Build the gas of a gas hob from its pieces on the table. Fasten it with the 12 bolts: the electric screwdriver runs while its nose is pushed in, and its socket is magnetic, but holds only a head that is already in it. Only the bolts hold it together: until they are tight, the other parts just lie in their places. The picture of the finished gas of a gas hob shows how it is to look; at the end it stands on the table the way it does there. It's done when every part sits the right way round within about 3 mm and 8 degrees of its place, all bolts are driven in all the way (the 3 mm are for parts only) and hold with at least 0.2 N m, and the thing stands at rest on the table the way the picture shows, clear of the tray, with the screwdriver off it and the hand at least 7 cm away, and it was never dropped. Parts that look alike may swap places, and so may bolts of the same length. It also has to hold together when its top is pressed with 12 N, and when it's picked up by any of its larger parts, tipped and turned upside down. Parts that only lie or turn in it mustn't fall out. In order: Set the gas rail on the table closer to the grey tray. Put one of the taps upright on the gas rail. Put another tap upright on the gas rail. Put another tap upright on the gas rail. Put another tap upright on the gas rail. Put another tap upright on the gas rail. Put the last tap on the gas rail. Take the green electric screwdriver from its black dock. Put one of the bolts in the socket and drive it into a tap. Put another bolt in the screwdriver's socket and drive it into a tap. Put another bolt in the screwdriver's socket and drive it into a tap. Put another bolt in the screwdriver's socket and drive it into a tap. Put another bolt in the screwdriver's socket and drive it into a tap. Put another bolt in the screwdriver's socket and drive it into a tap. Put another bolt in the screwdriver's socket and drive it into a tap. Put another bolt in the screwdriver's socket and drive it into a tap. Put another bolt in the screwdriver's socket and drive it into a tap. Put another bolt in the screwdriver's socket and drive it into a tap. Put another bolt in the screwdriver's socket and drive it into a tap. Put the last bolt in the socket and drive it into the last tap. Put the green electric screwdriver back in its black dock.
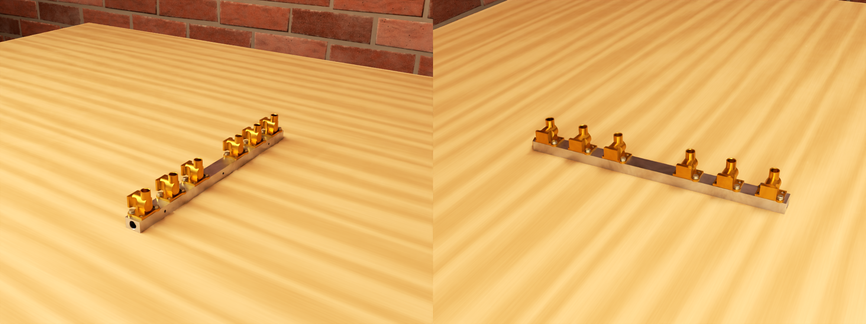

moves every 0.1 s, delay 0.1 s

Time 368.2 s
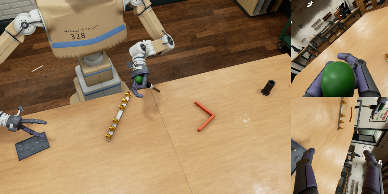C554 R379751388593537491537407506126t500426646i500574647e307716449 L491719411504523403418556511000t500502640i500519574e524738515

R487495502457476504500 L448514508506518489500i500470447
R487497503458476504500 L450515511505518489500e487501489
R488499504458476504500 L451515514504519489500i500471447
R488500504457476505500 L451515516504520489500
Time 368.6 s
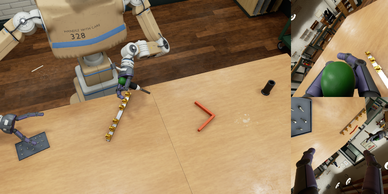C554 R373750388592540500530431566126t500426646i500574647e308706443 L470725414485530406433566532000t500502640i500519574e518739512

R488502504458475505500 L451516518503521489500i500469447
R488504504460475505500 L454516521502521489500i500470447
R488505503460474506500 L456517523501522489500i500471447e497497492
R488507503460473507500 L457518526500523489500i500473446
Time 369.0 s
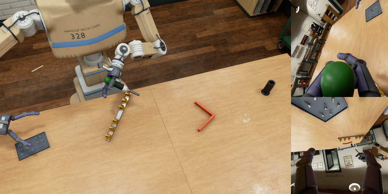C554 R368751388588547505503484599126t500426646i500574647e310698440 L449732421465537414456574550000t500502640i500519573e514740509

R489508503461472508500 L459519528499524490500i500470447
R490509504463471509500 L461519530498525490500i500472445
R489510503464470511500 L463520532497527490500
R489510503466468514500 L466522533495529490500i500471448
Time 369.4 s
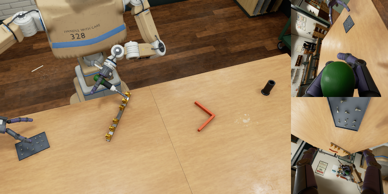C554 R362755389579560509464535586126t500426646i500574647e311691438 L431740432445542428485580558000t500502640i500519573e512740508

R490510503469468516500 L469523533493529491500i500471444
R494506503480479511500 L481515523495520494500i500470447
R498502502492491505500
Li500471447
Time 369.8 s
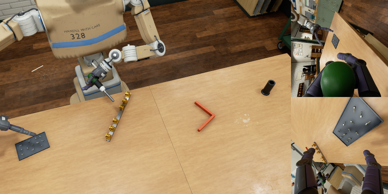C554 R358760389563577509428553545126t500426646i500574647e311686438 L419749445427544447515585551000t500502640i500519573e512741509

Li500469447
L501498501i500470447
R500499502498498501500 L499500504499503498500i500472445
R497503503490486508500 L489511515494514496500i500473446
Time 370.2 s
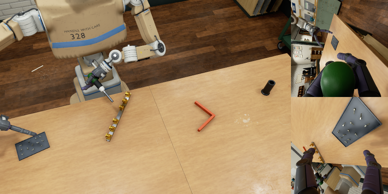C554 R358760389562578509427553543126t500426646i500574647e312685438 L418749445426544449516585551000t500502640i500519573e512741509

R494508503482473516500 L479523525489527494500i500471448
R494511503481465522500 L477531529486534494500i500471445
R493512502483464525500 L480531526485534495500i500470447
R493512502485465527500 L486526519487528497500i500471448
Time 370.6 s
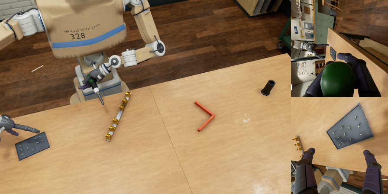C554 R355764390543590509410542508126t500426646i500574647e315681436 L411757453416544468534589532000t500502640i500519573e512741509

R493510503486467526500 L490518513490521499500
R495507503489475520500 L495508507495511499500i500473446
R497504503493483513500 L499501503498504499500i500471448
R499501502497492507500
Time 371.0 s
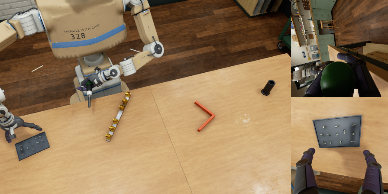C554 R352769390507600503408507461126t500426646i500574647e322677432 L406766459410542488541591508000t500502640i500519573e509740506

Li500469447
R501499502499500500500 Li500470447
hold
R500498501500500500500 L500499501499500499500i500472445
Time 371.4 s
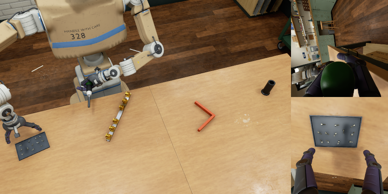C554 R351770390500600500411500454126t500426646i500574647e324676431 L406766459410542488542591507000t500502640i500519573e509739506

R500498501 Li500470447
hold
L501498502i500472445
Li500470447
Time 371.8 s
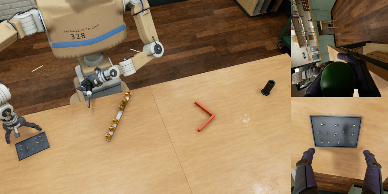C554 R351770390500600500411500454126t500426646i500574647e324676431 L406766459410542488542591507000t500502640i500519573e509739506

hold
Li500471447
Li500473446
hold
Li500471448
Li500471445
Li500470447
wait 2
Li500472445
Li500470447
hold
Li500472445
Li500470447
hold
Li500472445
Li500470448
Li500470447
Li500472445
Li500470448
Li500470447
Li500472445
Li500470448
Li500470447
Li500471445
Li500470448
Li500470447
Li500471445
Li500470448
Li500470447
Li500471445
Li500470448
Li500470447
Rt500503500i500496500 Li500471445
R503501499500505500500t500513500i500488500 L500494501i500470448
R507504497500512500500i500488500 L500490501i500470447
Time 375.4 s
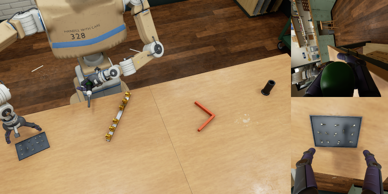C554 R351770390501600500411500454126t500427646i500572647e324676431 L406766459410542488542591507000t500502640i500519573e509739506

R513509492500522500500t500511500i500489500 L499490500i500471445
R518513489499530500500t500507500i500489500 Li500470448
R517513489499529500500t500505500i500489500 L500501500i500470447
R512509493500521500500t500505500i500489500 L501507501i500471445
